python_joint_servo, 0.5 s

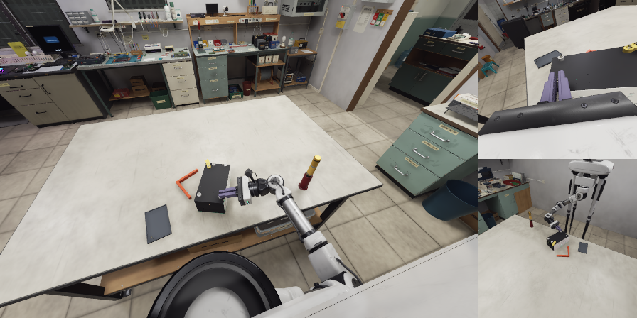R joints 106 54 -102 109 -54 70 -82, 612 -63 122, 25 94 -25, 97 -26 0, 6. Torso joints 684. Base. Head -17 47. Camera 247 -23 716, 66 -20 -73, -29 -96 0
arm.servo_j([1.847, 0.938, -1.778, 1.905, -0.939, 1.221, -1.432])
arm.gripper.move(0.006)
torso.move(0.684)
base.move(0.000, 0.000, 0.000)
head.move(-0.298, 0.813)

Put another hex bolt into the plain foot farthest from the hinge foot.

arm.servo_j([1.852, 0.935, -1.784, 1.902, -0.942, 1.223, -1.438])
arm.gripper.move(0.000)
head.move(-0.296, 0.813)
